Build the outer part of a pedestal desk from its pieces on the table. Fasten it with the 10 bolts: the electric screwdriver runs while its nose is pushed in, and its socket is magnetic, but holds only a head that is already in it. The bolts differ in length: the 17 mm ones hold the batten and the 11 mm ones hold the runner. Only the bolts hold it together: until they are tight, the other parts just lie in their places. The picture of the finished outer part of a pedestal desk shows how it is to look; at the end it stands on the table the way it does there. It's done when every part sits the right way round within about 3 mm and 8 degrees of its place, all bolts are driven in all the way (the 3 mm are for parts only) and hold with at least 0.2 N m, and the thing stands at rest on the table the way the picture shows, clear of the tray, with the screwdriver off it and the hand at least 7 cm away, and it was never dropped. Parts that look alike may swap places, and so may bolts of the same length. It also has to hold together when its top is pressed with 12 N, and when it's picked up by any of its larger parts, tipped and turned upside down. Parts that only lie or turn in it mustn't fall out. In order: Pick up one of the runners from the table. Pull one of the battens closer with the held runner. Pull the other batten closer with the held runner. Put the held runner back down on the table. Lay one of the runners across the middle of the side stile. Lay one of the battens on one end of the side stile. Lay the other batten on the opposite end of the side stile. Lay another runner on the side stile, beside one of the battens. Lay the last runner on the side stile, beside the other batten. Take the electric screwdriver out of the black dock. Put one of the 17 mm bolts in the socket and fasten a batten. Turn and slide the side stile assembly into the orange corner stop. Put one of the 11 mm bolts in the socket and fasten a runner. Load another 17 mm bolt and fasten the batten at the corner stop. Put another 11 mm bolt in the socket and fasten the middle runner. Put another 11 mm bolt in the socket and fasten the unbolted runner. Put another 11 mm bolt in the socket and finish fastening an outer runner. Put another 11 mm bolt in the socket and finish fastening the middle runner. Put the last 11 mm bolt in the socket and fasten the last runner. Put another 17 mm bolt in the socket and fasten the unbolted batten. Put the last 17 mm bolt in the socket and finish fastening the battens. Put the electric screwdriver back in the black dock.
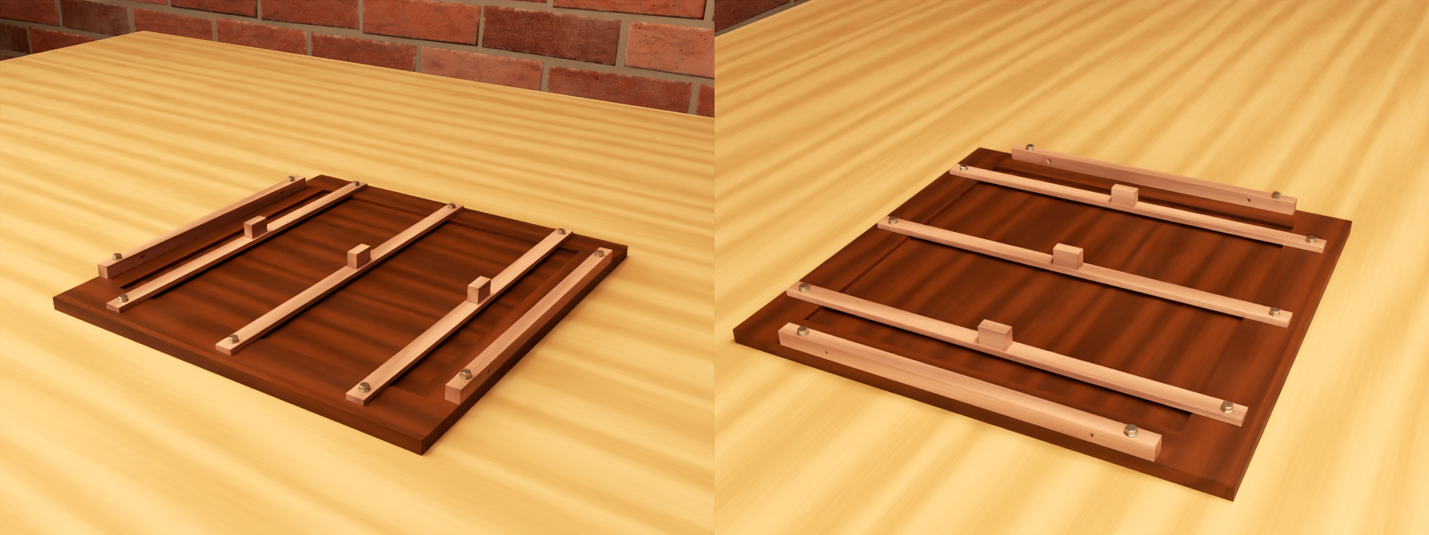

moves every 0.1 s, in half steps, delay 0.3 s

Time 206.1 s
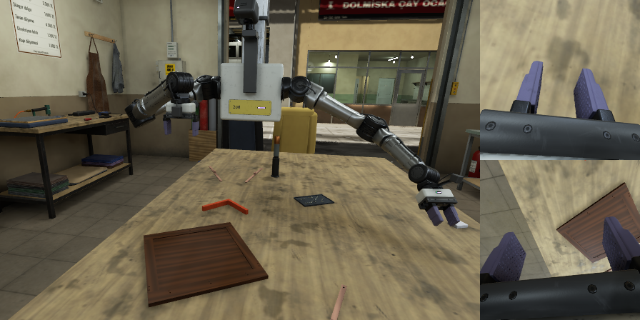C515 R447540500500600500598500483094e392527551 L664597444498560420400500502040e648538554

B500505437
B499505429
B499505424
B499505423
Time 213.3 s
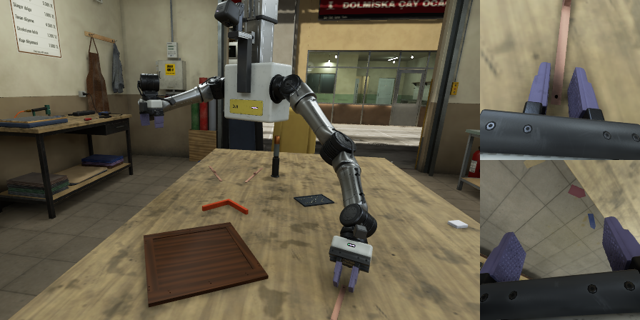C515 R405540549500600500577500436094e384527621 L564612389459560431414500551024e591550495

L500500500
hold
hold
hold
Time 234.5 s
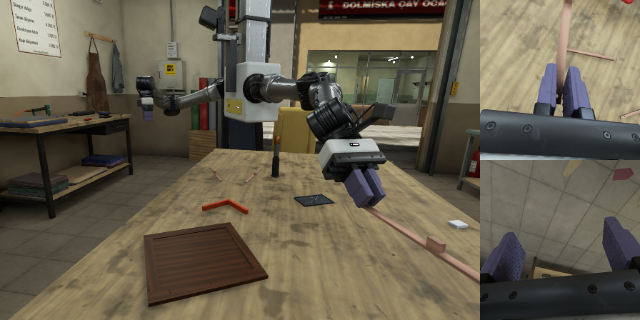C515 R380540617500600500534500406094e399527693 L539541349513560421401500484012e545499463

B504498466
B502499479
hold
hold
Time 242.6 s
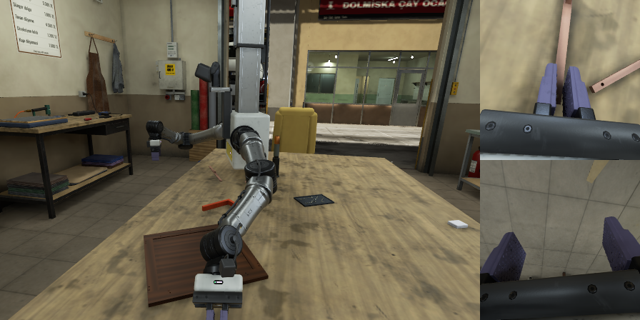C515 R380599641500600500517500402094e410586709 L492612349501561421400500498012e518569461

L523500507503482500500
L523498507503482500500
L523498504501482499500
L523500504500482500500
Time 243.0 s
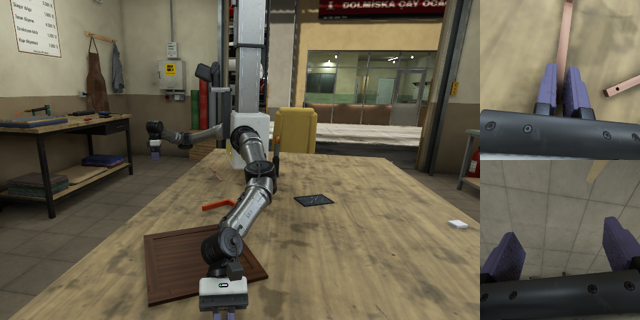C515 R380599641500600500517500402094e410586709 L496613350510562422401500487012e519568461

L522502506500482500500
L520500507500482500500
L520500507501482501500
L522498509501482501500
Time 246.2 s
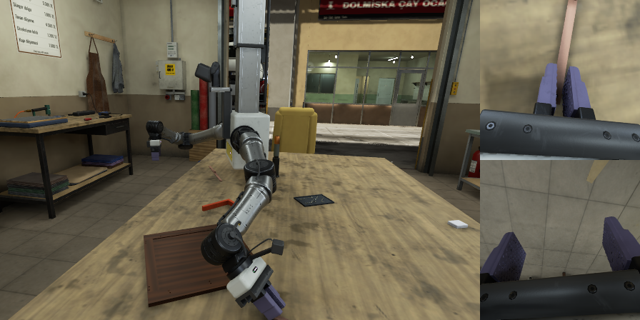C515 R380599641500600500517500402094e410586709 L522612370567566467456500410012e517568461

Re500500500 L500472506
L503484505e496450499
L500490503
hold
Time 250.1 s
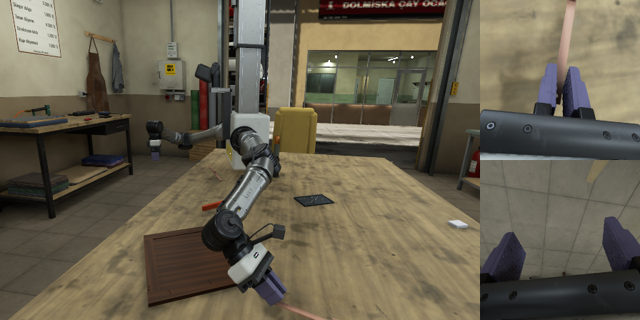C515 R380599641500600500517500402094e410587709 L523604371568566467456500410012e518554460

L537482498499520499500e508424509
L554490500499526499500
L571500501500532497500
L579512501500536497500
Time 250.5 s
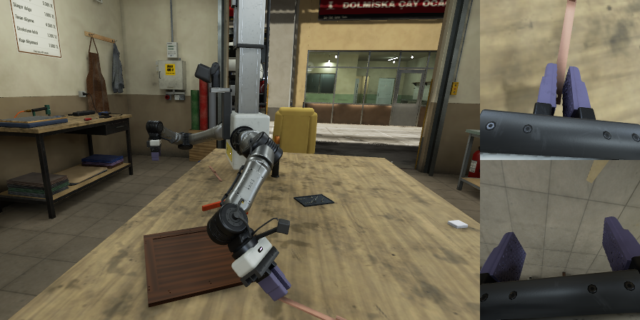C515 R380599641500600500517500402094e410586709 L527601370564566460448499415012e519542462

L582518501500536497500
L576522498499534499500
L564520500499530499500
L551512500500524500500
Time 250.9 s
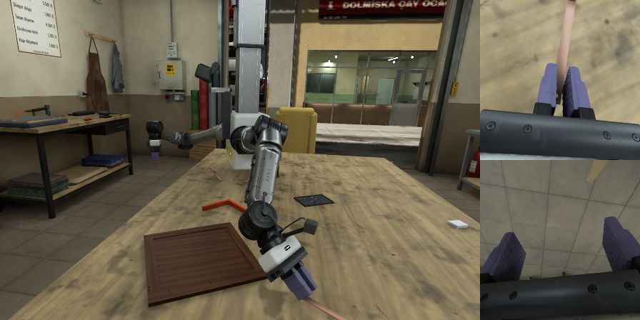C515 R380599641500600500517500402094e410586709 L542602370554564445429500430012e525531465

L533506499500516500500
L520504499500510500500
L508502499
L503502500
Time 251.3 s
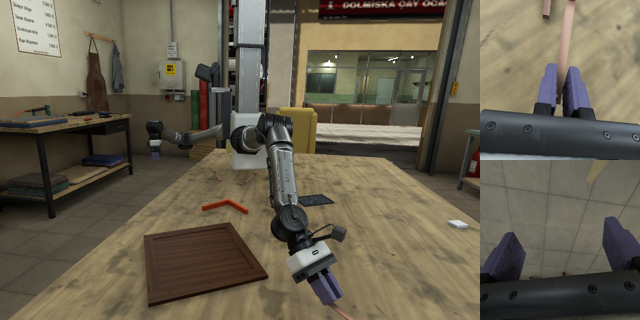C515 R380599641500600500517500402094e410586709 L553605370544564436418500443012e528529466

hold
hold
hold
hold
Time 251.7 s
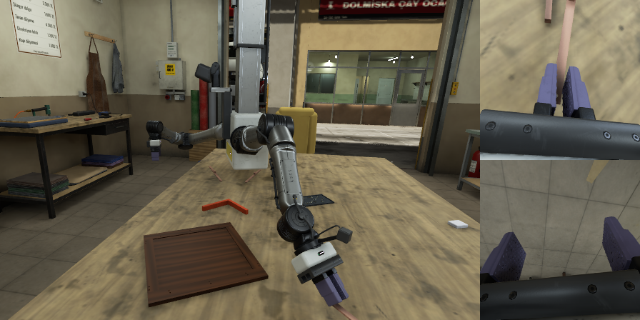C515 R380599641500600500517500402094e410586709 L554606370542564436417500445012e528530466

hold
L500504500
L501512499
L501520499
L500526500499498499500
L503526503500496500500
L506524505500492500500
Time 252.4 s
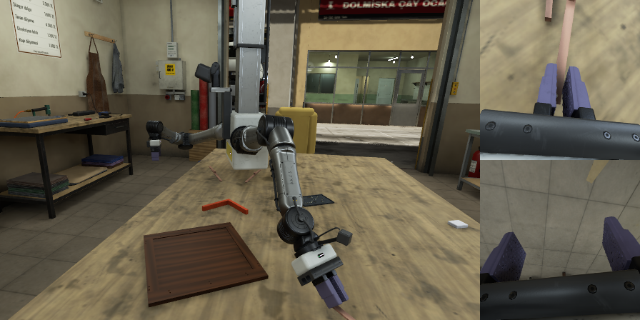C515 R380599641500600500517500402094e410586709 L555608370543564436417500445012e528531465

L510514509501490501500
L512508513501486501500
L514504515501484501500
L515502516501482501500
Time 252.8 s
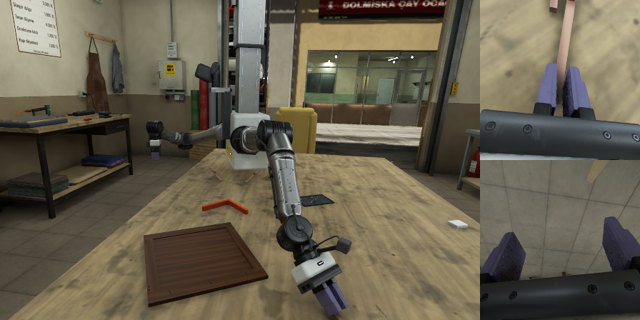C515 R380599641500600500517500402094e410586709 L556613371546564438419500441012e528535464

L515502516503482503500
L514502518503482503500
L514500518501482501500
L514500520500482500500
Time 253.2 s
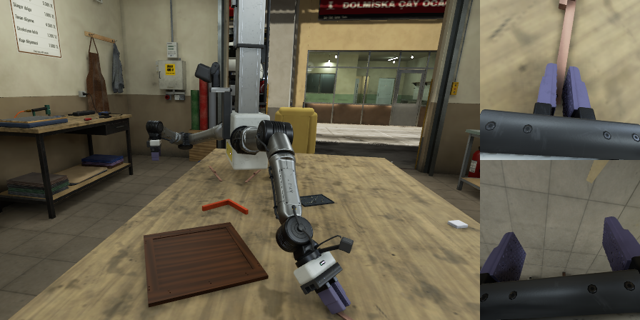C515 R380599641500600500517500402094e410586709 L559613374552565445427500432012e528534465

L512500519500482500500
L511500518501482501500
L512500516501482501500
L514500518501482499500
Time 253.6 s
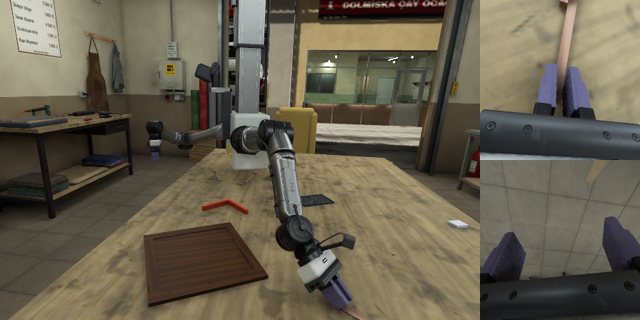C515 R380599641500600500517500402094e410586709 L561613378558566452436500423012e528534465

L510502519500482500500
L507500519501482501500
L510500519501482501500
L510500519500482500500
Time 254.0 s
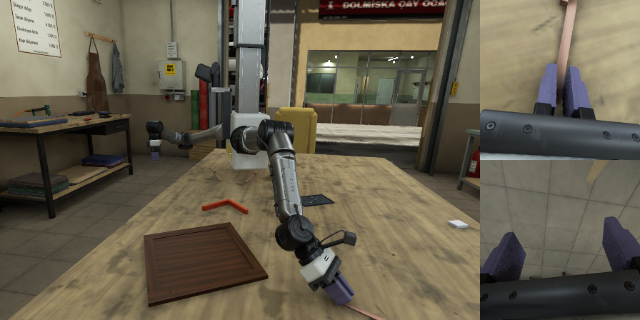C515 R380599641500600500517500402094e410586709 L564613381563566460447500415012e528534465

L511500521500482500500e491498498
L508500521500482500500
L507500519501482501500
L507502519501482501500
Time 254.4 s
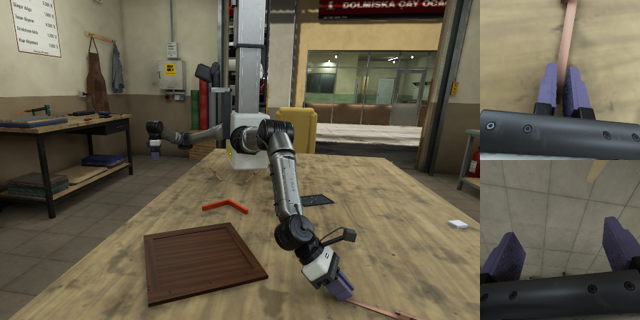C515 R380599641500600500517500402094e410586709 L566613385567567469458500409012e528534465

L507500519500482500500
L507500519500482500500
L506500521501482501500
L503500521501480501500
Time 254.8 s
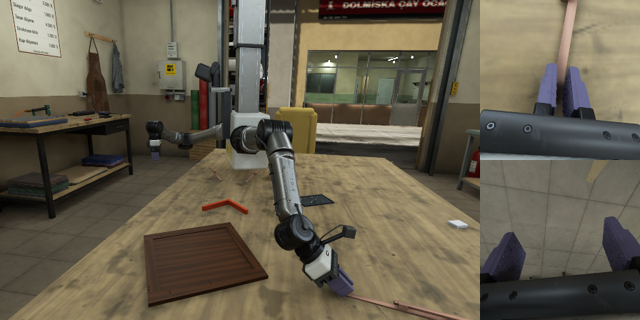C515 R380599641500600500517500402094e410586709 L567613389570568478470500405012e527534465

L503500521500480500500
L503500521500482500500
L503500521500482500500
L503500521500482500500
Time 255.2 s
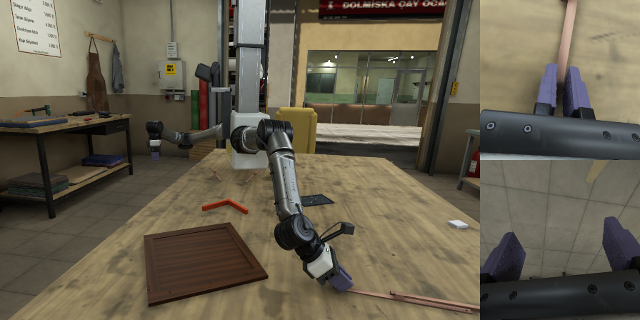C515 R380599641500600500517500402094e410586709 L568613394572568488483500401012e528534465

L503500521500482500500
L503500521501482501500
L500500521501482501500
L498500520500482500500
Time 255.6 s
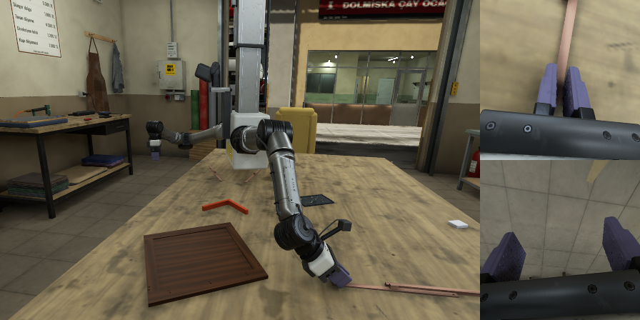C515 R380599641500600500517500402094e410586709 L568613398573568497496500400012e528534465

L496498520499482501500
L497498519499482501500
L496498520501482501500
L496500520501482501500
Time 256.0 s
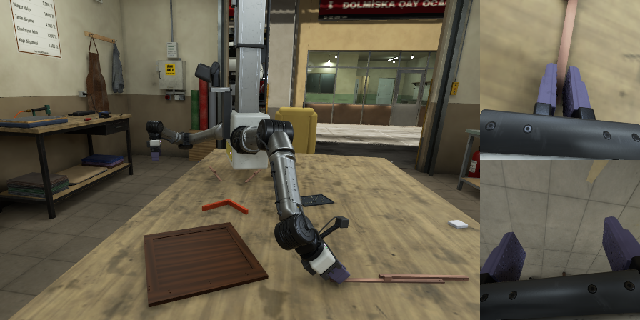C515 R380599641500600500517500402094e410586709 L568613402572569506509500400012e528533465

L494500522500482500500
L494500522500482500500
L493500520500482500500
L494500519499482501500
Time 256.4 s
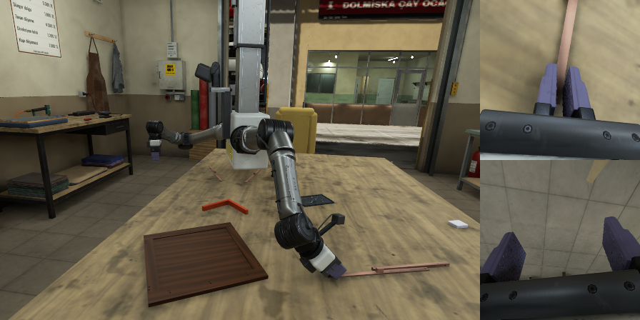C515 R380599641500600500517500402094e410586709 L567613407571569515521500402012e528533465

L491500519499482501500
L491500519501482501500
L491500519501482501500
L492500515500482500500
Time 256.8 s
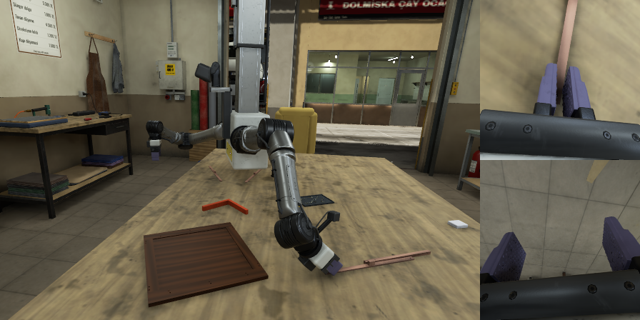C515 R380599641500600500517500402094e410586709 L566613411568570524534500406012e528533465

L495498512500486500500
L498494506500488500500
L500484503
L499476501500496500500
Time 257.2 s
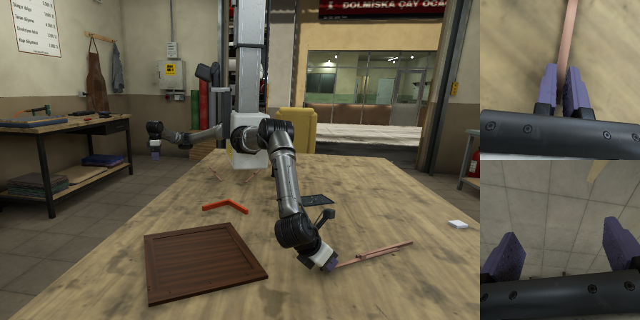C515 R380599641500600500517500402094e410586709 L564613414564570532545500410012e529533465

L497468503
L496470504
L497476503
L499486504
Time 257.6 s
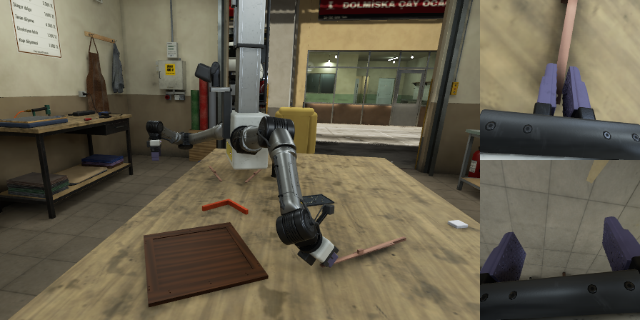C515 R380599641500600500517500402094e410586709 L564608415563570534548500412012e529531466

L500492503
hold
hold
hold
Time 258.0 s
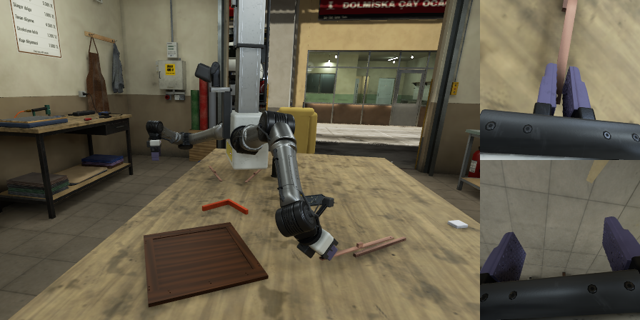C515 R380599641500600500517500402094e410586709 L563605415563570534548500412012e529527467

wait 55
L500498500
L500494500
L500488500
L500482500
L500478500
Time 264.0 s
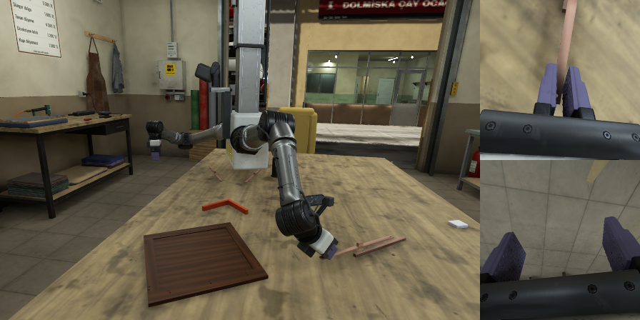C515 R380599641500600500517500402094e410586709 L564604415563570534548500412012e529527467

L500476500e495482506
L500478500
L500482500
L500490500
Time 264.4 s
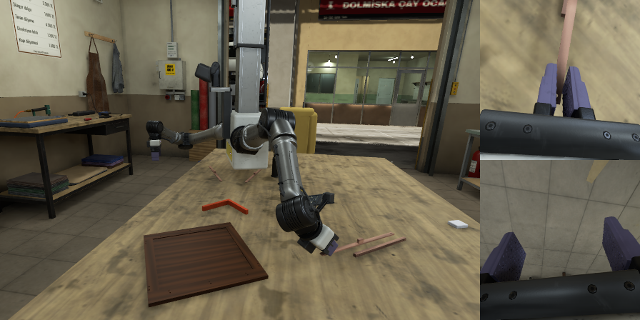C515 R380599641500600500517500402094e410586709 L564601415563570534548500412012e529524468

L500494500
hold
hold
hold
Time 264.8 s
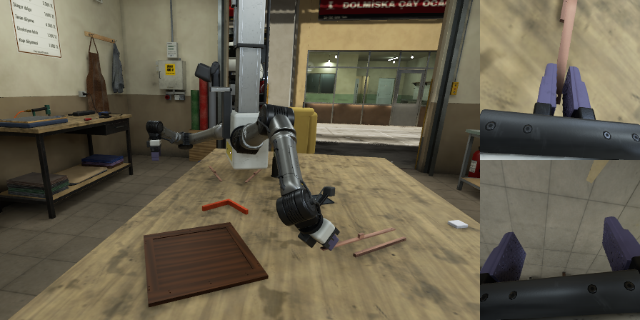C515 R380599641500600500517500402094e410586709 L564597415563570534548500412012e529523468

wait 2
B504499495
B513495482
B526491464
B538488448
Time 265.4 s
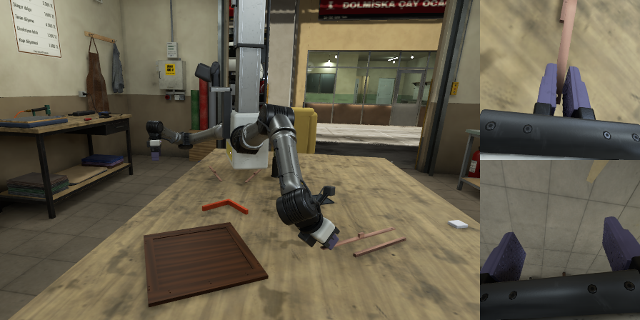C515 R380599641500600500517500401094e410586710 L563597415563570534547500412012e528522468

B547486436
B551486431
B551490432
B546494440
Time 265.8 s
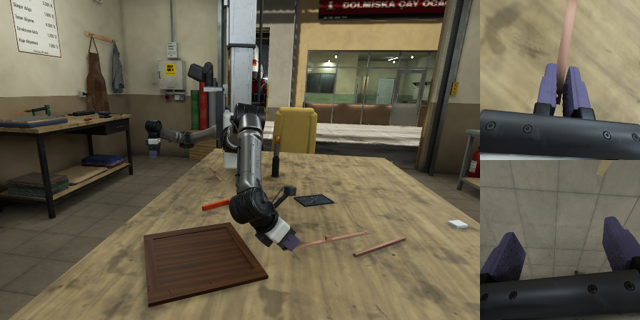C515 R371599661500600500504500400094e409586725 L521597412567570525535500406012e494522470

B537496452
B524498468
B510500486
hold
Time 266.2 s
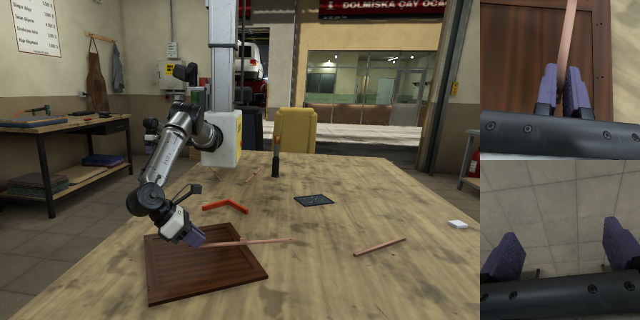C515 R360599685500600500486500401094e410586741 L465597414570570513518500402012e449523475

hold
hold
hold
hold
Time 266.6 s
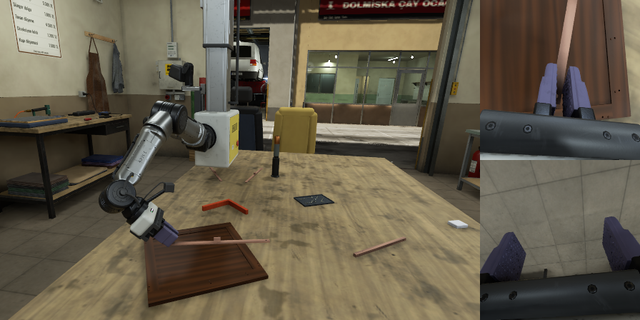C515 R361600688501600500484500401094e411586743 L459597414571570511516500401012e443523476

hold
hold
hold
hold
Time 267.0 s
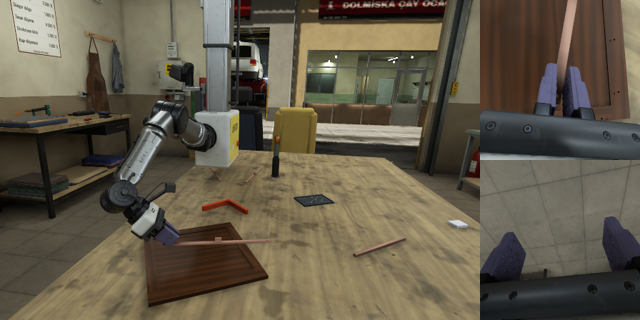C515 R360599688500600500484500401094e411586743 L458597415571570512516500401012e443522476

hold
hold
hold
hold
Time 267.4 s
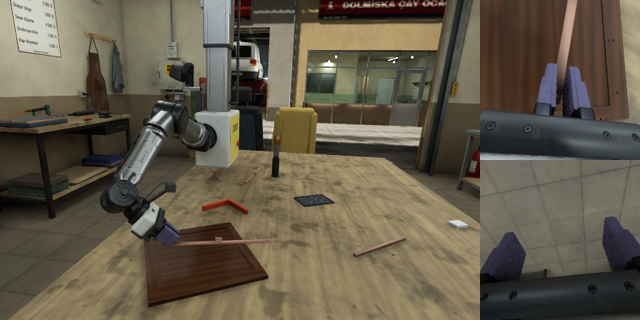C515 R360599688500600500484500401094e411586743 L458597415571570512516500401012e443522476

L496502496500504500500
L492502491500510500500
L482504478500518500500
L471508469500526500500
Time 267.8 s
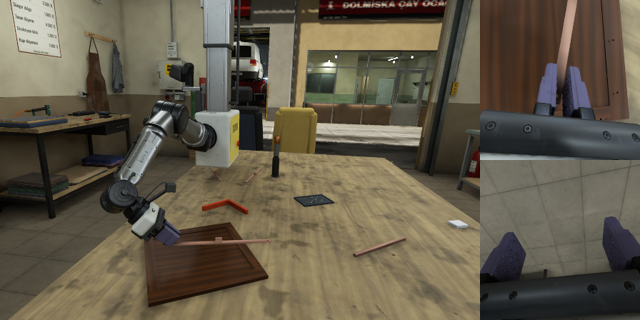C515 R360599688500600500484500401094e411586743 L458597414571570511515500401012e443523476

L458510457500538497500
L449508449500548497500
L444508442499554499500
L442510438500556500500
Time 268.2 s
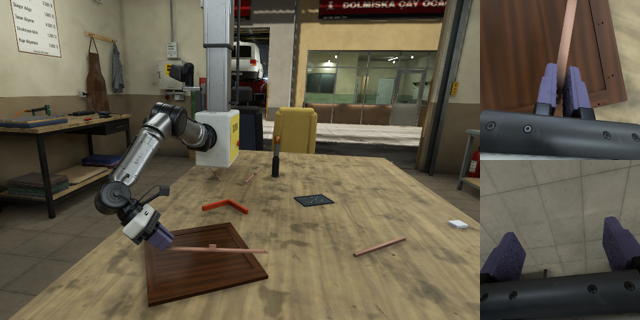C515 R360599688500600500484500401094e411586743 L452599408572569498497500400012e441525476

L442512438499556499500
L441512440499556499500
L438512440499558499500
L437510439499558499500
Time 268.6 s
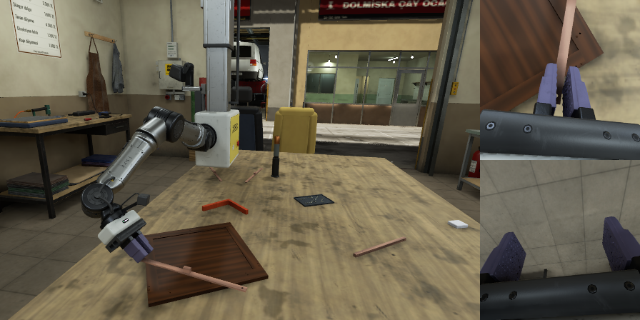C515 R360599688500600500484500401094e411586743 L441600396567569471459500409012e439529475

L437512439499558499500
L435510440499556501500
L437510441499556501500
L438508443497554500500
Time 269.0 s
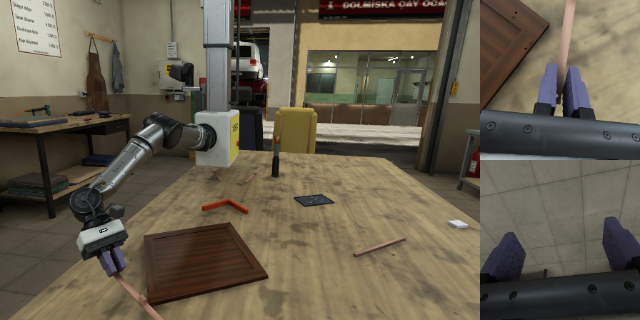C515 R360599688500600500484500401094e411586743 L428603384550568447427501432012e437535473

L446508449497548500500
L455508460497540500500
L469506472497530500500
L479504481499520501500
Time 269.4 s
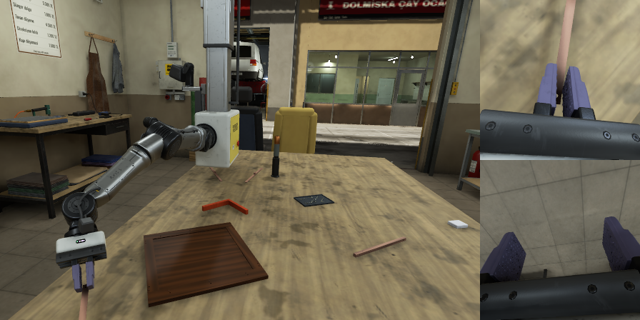C515 R360599688500600500484500401094e411586743 L416605372528568432407501463012e437544472

L490502491500510500500
L496502496
hold
L501498499499500501500
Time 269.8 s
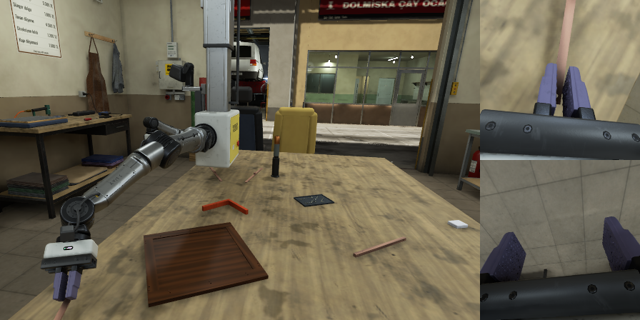C515 R360599688500600500484500401094e411586743 L411606368517567428403500478012e436549471

hold
hold
hold
hold
